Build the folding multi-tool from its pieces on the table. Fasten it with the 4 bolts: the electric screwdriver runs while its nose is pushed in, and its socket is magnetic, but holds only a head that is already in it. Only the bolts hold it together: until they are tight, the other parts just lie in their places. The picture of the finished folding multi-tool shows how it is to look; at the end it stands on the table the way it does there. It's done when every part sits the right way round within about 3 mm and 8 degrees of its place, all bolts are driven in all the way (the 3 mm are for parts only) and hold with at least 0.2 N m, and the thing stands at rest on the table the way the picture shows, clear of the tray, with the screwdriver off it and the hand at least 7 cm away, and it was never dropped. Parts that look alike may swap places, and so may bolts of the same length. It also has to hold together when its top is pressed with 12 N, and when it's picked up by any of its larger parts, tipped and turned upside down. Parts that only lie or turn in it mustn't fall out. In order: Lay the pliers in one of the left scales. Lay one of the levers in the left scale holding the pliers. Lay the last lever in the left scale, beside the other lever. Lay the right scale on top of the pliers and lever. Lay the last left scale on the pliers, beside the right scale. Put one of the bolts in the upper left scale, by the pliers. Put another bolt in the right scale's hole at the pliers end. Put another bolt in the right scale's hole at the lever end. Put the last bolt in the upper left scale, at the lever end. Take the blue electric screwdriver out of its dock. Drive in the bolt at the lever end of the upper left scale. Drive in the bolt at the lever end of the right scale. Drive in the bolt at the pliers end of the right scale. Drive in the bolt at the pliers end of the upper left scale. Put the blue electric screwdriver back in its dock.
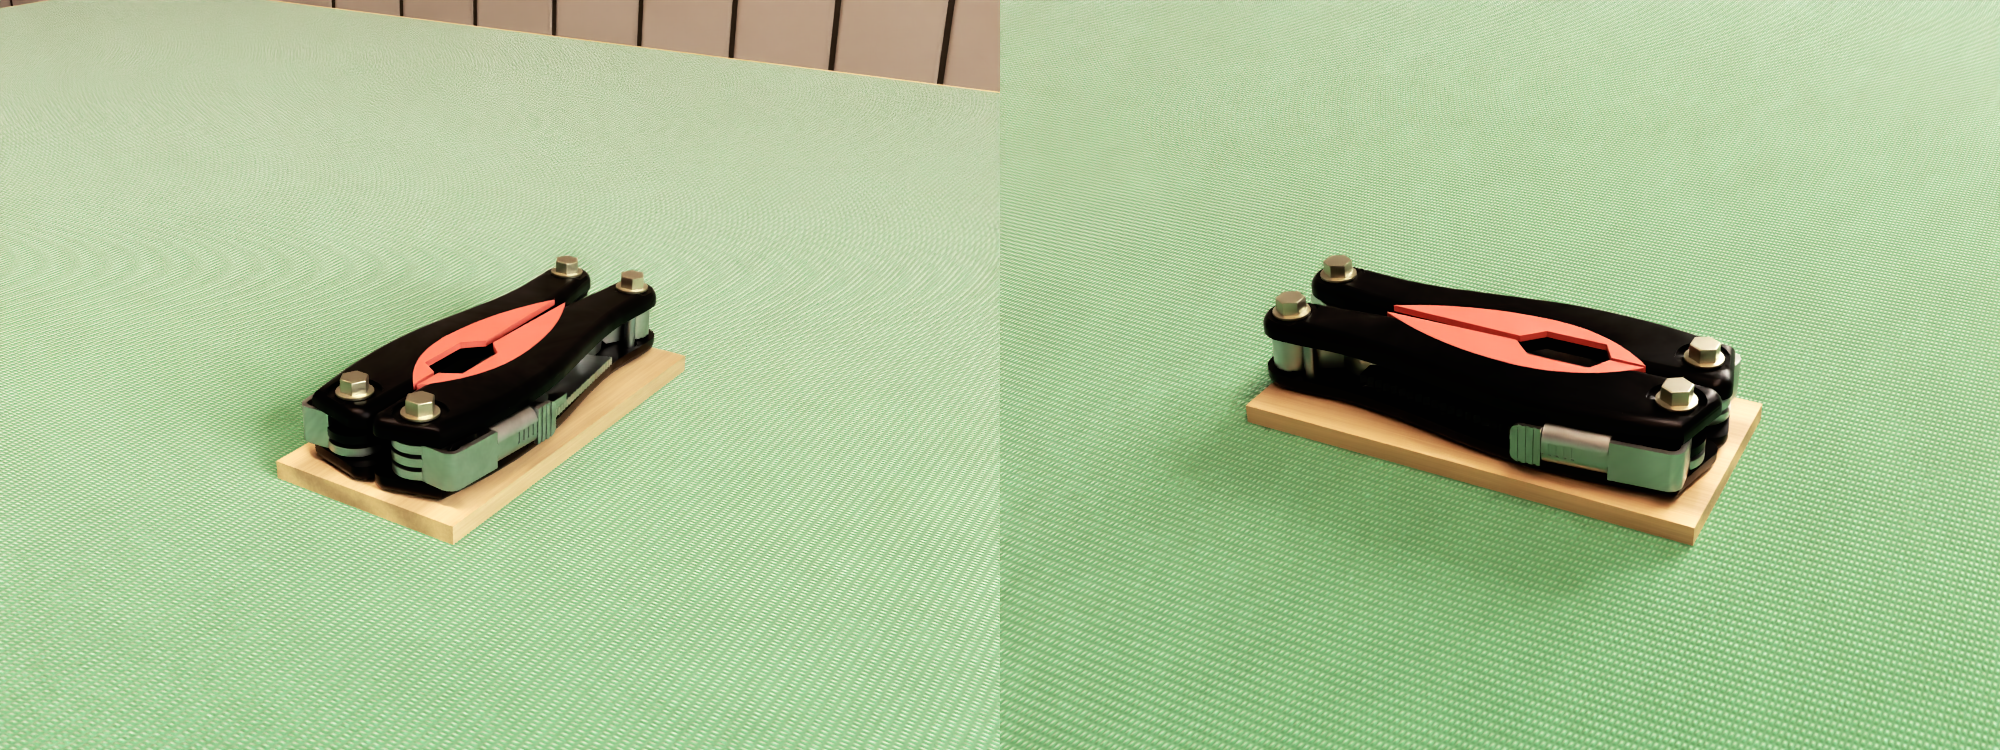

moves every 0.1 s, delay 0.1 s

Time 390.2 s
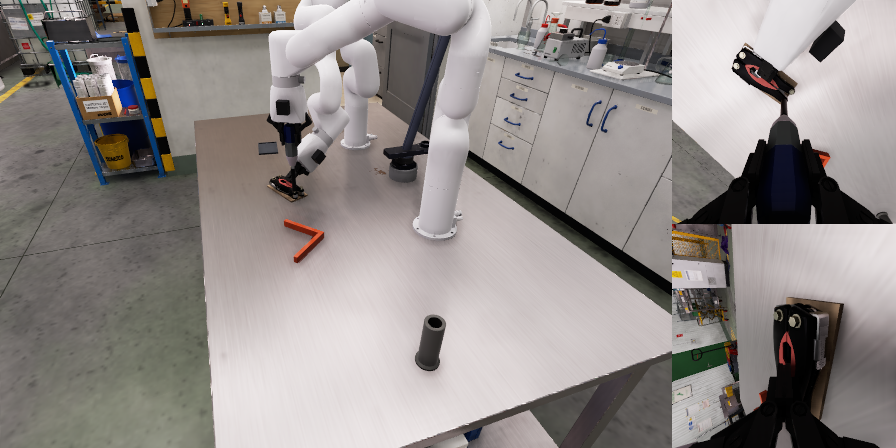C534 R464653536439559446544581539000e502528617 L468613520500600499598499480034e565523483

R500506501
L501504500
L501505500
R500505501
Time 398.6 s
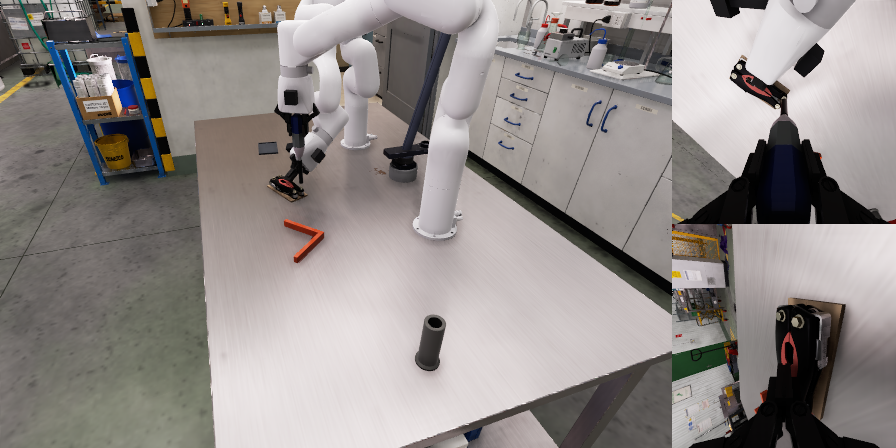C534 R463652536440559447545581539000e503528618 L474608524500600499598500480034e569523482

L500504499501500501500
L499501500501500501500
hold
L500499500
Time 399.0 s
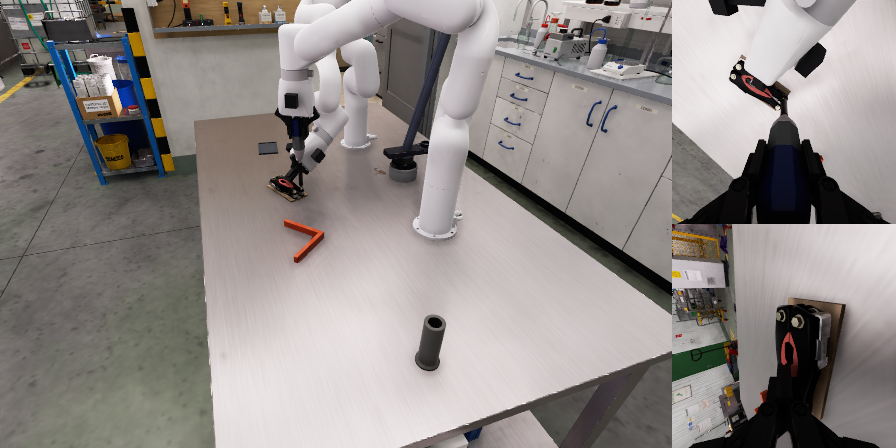C534 R463652536440559447545581539000e503528618 L474610524500600500598500480034e569523482

hold
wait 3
L500501500
L500503500
L500503500
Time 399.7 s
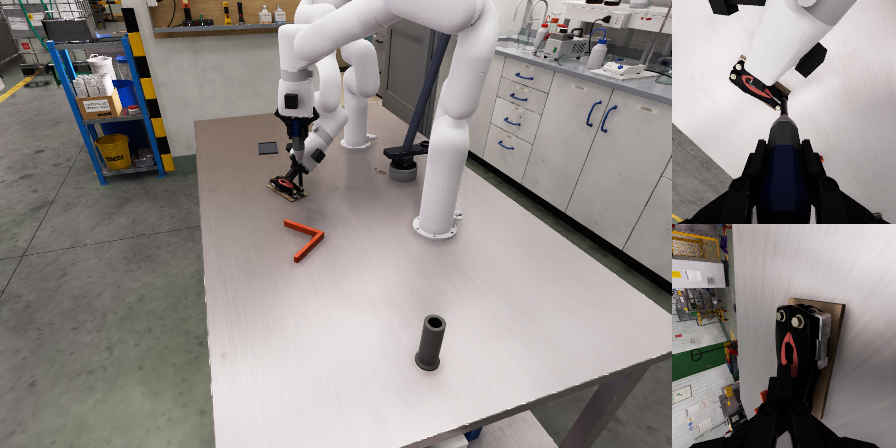C534 R463652536440559447545581539000e503528618 L474610524500600500598500480034e569523482

L500502500
L500503500
L500502500
L500502500
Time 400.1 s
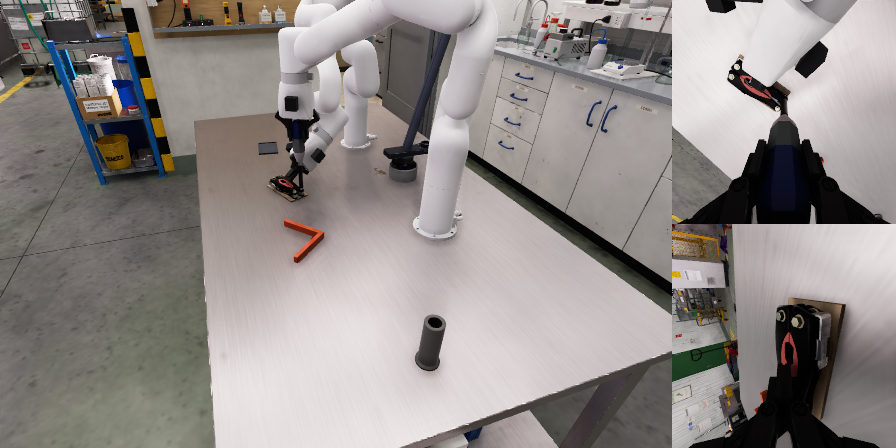C534 R463652536440559447545581539000e503528618 L474612524500600499598500480034e568523482

L500503500
L500504500
L500504500
L500504500
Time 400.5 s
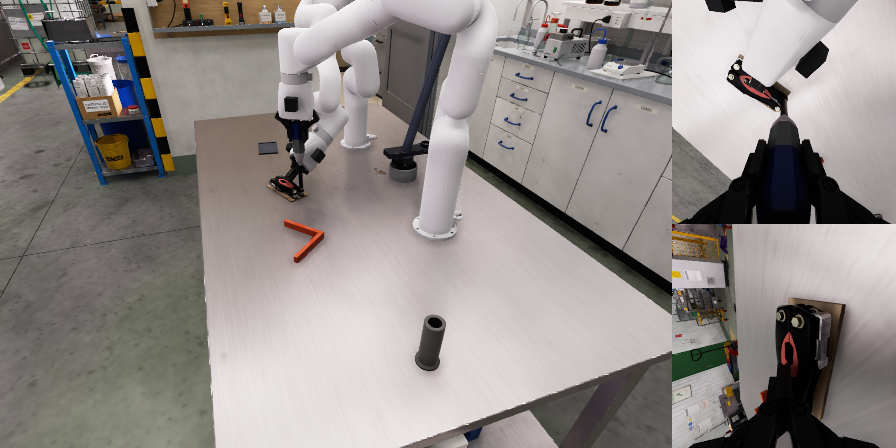C534 R463652536440559447545581539000e503528618 L474612524500600499598500480034e568523483

L501504500
L501504500
L501505500
hold
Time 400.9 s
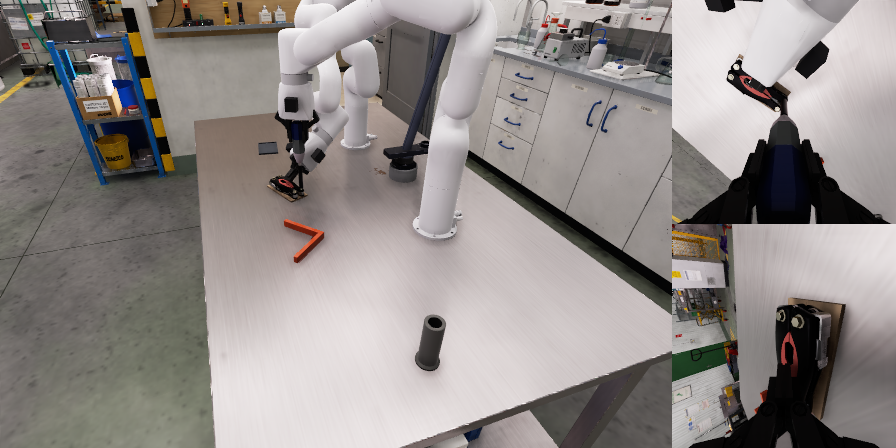C534 R463652536440559447545581539000e503528618 L474612524500600499598500480034e568523483

hold
hold
L500504500
hold
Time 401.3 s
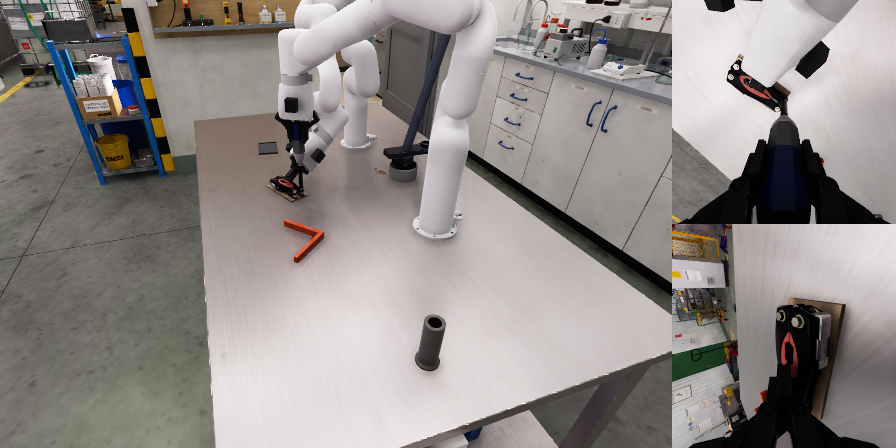C534 R463652536440559447545581539000e503528618 L474612524500600499598500480034e568523483

hold
L501504500
hold
hold
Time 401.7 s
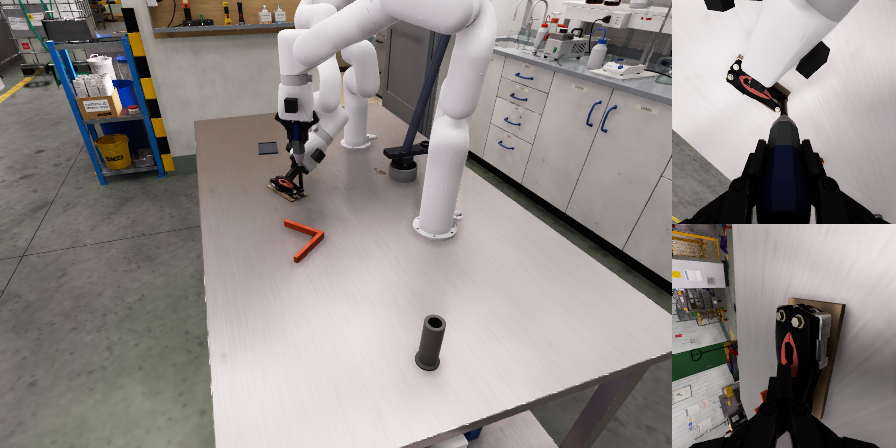C534 R463652536440559447545581539000e503528618 L474613524500600499598500480034e568523483

hold
R500501500
R500503500
R500506500 L500504500
